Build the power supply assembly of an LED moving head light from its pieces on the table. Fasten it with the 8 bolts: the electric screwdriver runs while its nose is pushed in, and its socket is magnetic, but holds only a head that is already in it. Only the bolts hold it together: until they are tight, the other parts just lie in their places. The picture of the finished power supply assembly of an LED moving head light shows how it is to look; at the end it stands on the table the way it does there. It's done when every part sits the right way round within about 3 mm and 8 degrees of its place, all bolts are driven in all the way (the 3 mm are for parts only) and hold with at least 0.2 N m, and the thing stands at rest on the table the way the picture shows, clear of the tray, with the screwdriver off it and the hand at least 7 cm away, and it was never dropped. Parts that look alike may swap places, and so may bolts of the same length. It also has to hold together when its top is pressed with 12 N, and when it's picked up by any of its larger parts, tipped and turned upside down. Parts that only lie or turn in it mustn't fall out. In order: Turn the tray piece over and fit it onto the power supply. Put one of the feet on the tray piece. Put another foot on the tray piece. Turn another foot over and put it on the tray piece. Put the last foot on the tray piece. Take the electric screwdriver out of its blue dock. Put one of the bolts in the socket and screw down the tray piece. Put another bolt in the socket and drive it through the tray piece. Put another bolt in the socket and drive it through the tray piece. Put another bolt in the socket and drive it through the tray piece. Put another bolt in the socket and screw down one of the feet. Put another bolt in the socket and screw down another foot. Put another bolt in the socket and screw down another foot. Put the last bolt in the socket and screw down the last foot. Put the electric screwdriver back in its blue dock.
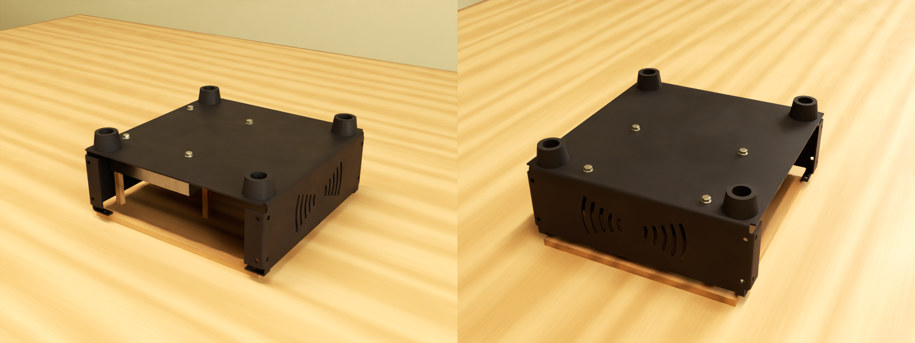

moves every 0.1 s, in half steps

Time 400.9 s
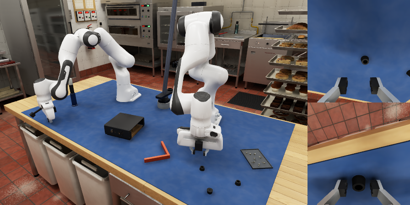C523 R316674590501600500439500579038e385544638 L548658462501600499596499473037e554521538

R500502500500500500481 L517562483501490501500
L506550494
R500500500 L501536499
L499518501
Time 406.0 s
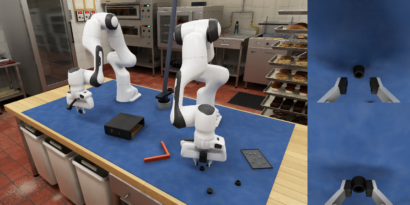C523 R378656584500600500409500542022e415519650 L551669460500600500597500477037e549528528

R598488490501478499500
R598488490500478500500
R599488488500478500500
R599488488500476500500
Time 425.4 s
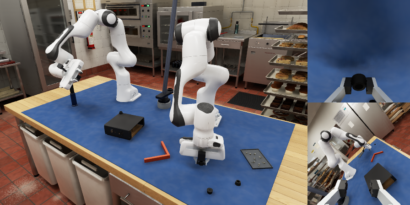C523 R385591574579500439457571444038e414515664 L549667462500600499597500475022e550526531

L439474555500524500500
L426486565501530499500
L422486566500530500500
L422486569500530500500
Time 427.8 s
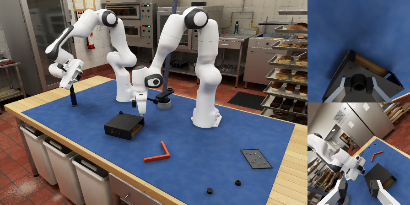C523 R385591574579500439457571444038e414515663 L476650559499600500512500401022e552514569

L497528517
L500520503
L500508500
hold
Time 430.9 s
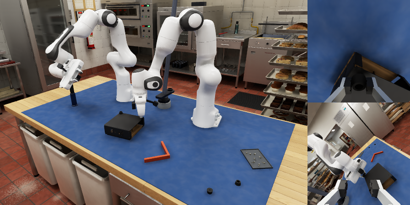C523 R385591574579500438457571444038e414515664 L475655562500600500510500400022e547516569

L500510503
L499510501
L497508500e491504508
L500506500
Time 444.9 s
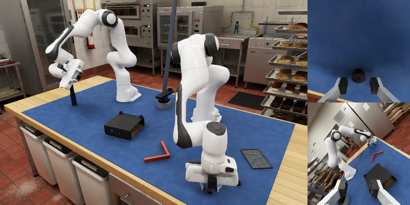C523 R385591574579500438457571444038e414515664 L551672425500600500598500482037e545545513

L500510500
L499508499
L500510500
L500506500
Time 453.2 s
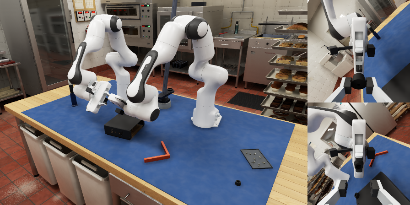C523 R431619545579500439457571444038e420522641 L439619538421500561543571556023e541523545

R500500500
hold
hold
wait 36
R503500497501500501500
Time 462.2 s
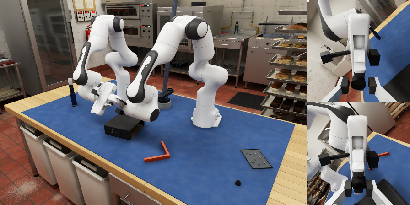C523 R440620538578503438455571446022e423523639 L439619538421500561543571556037e541523545

R500500500500500500505
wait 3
L506500494
L519500485
L537500473
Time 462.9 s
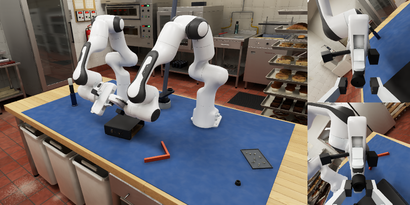C523 R440620538578503438455571446021e423523639 L441619537421500561543571556038e542523545

L555500459
L569504445497500497500
L578512440493502490500
L581520440489502486500
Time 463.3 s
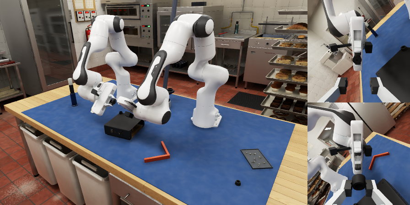C523 R440620538578503438455571446021e423523639 L454620527421504561545571554038e547521543

L581526442485502481500
L581530445482502478500
L581528442479500478500
L582526441479500478500
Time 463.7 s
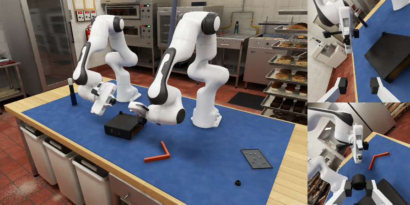C523 R440620538578503438455571446021e423523639 L472626515423523559555570546038e554519543

L583526440481502477500
L583528440482502478500
L583530440482500478500
L583530440481500477500
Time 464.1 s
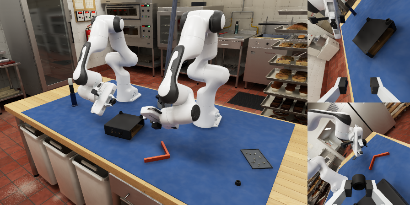C523 R440620538578503438455571446021e423523639 L489632503428542555566566537038e559517543

L583528440481502477500
R494498506 L582528438481502477500
R484498515 L581528440481500477500
R471502522501500504500 L579528441481500477500
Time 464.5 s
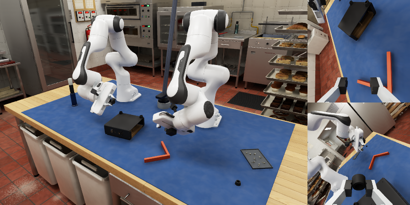C523 R438619539578503438454571446021e423523640 L507637491436560549576558528038e562517542

R465508525507500510500 L579528441481502477500
R471516519514500520500 L581528440481502477500
R481526509522500534500 L582528438481500477500
R490534501527498543500 L582528438481500477500
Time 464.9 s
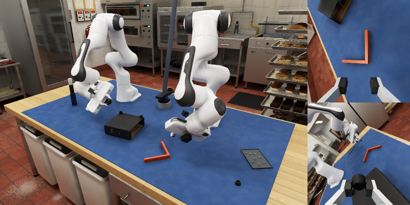C523 R432623543577520439445568452021e423520644 L524643478448575540585549520038e563518539

R492536497530498546500 L582526438481502477500
R492536497530498546500 L582526438479502475500
R493534498531496547500 L583528440479500475500
R492534500531496547500 L582528441481500477500
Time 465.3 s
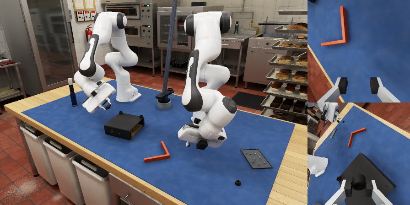C523 R430630543566555449425556464021e428519646 L541648466461588529592536514038e563520535

R493532498530496546500 L583526443481500477500
R493534498530496546500 L581526442481502477500
R493534498531496547500 L581526440481502477500
R492534497530496546500e530512477 L579526438482502476500
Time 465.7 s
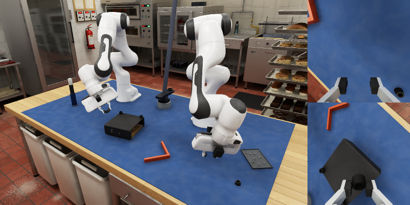C523 R428637543544583466411536472021e432520644 L559654454476595518597522509038e562523530

R492534497530494546500 L583526440481500477500e482526467
R492536497531494545500 L583528440481500477500
R493534498533494543500 L583528440479500475500
R492534500529494539500 L569532445482502478500
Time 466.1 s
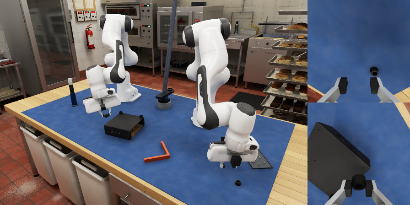C523 R426644543516598489404512474021e438523638 L576659442493600505600507506038e559529522

R493538501522496532500 L549542459488502484500
R496538501514498520500 L529548478
R500534500507498510500 L512544492496500496500
R500522500 L503530497
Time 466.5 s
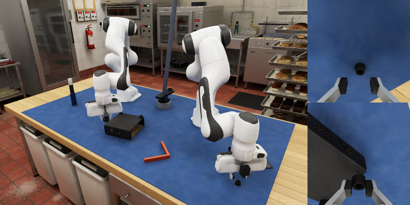C523 R425652543499600500404500472021e443528632 L583668436500600500600500505038e558536515

L500516500
R500502500
hold
R500500500
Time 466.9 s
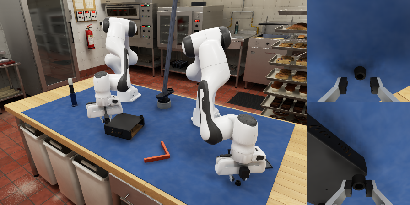C523 R425653543499600500404499472021e443528632 L583670436500600499600500505038e558537513

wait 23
R501502501
R503506503
R501510504
R500510503
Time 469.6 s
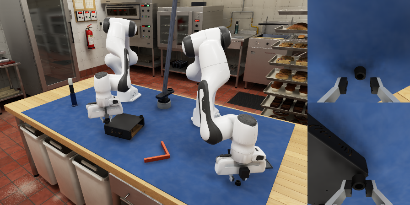C523 R425654543499600500404499472021e444528631 L583670436500600499600500505038e558537514

R499508501
R500506500
R500506500
R501506501
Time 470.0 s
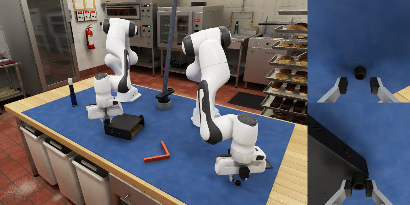C523 R425656544499600500404499472021e444529631 L583670436500600499600500505038e558537514

hold
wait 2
R500500500500500500517
hold
hold
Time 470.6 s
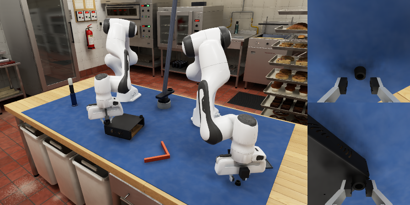C523 R425656544499600500404499472021e444529630 L583670436500600499600500505038e558537514

hold
hold
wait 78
R500498500
R500486497
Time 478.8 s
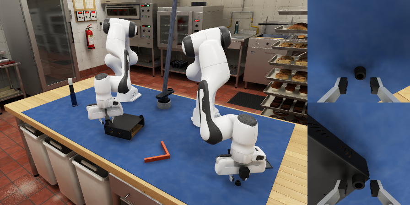C523 R425656544499600500404499472038e444529630 L583670436500600499600500505038e558537514

R500470497
R497450503500502500500
R493438510501504499503
R484428521500508500500
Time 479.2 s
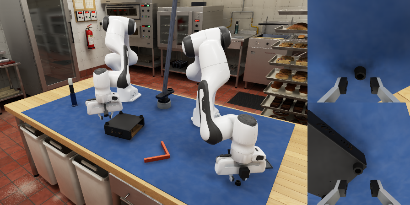C523 R424647544500600500404500473038e442525636 L583670436500600499600500505038e558537514

R475422532500512500506
R469416540500516500500
R466416543501516499503
R466418546501518499500
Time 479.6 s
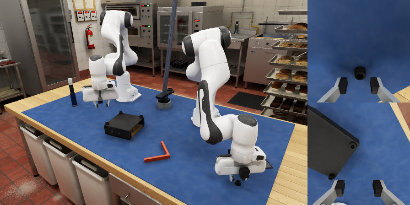C523 R419630552500600499401500483047e436516651 L584670436500600499600500505038e558537513

R463418549503518500503
R461418551503520500500
R456420553503520500500
R452430557501522499500
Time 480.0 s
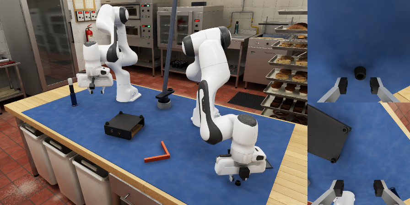C523 R411613563500600500400500498050e427511670 L583670436500600500600500505038e558537513

R448440561500526500504e463498585
R443450562500528500500
R439460564503528500500
R436470566503530500500
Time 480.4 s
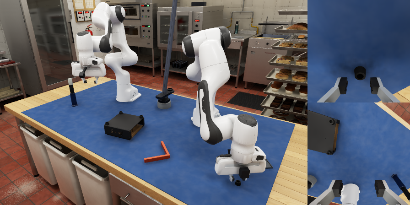C523 R399602575500600500401500517054e421511687 L584670436500600499600500505038e558537513

R435478568503530500500
R432486568501530499500
R430494569500530500500e497510552
R430498572500532500500
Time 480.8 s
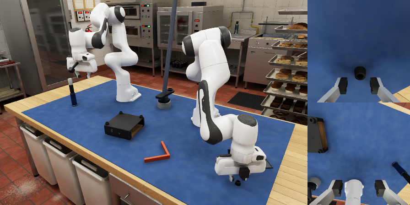C523 R384599590500600500408500539054e420513700 L583670436500600499600500505038e558537514

R433500572501532501500
R430500572501532501500
R430500572503530500500e509510536
R430500572501530499500
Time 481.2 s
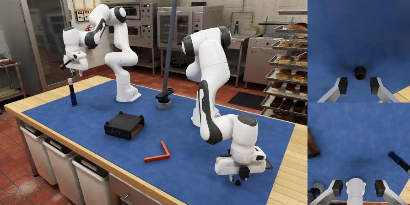C523 R370599605500600500419500559054e422516709 L583670436500600499600500505038e558537514

R432498571500532500500
R433502572501532501500 L501504499
R437506573501530501500 L504508496
R442514578500530500500 L503512497
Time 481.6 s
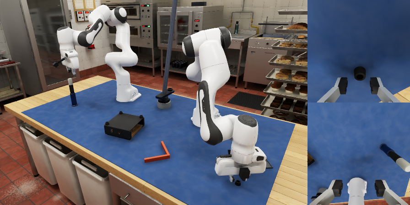C523 R356599620500600500435500576054e425517713 L584671436500600499600500505038e558538513

R444520581500532500500e514506517 L501510499
R451526582501532501500 L500510500
R457528582501530501500 L500510500
R463532585501530501500 L500512500
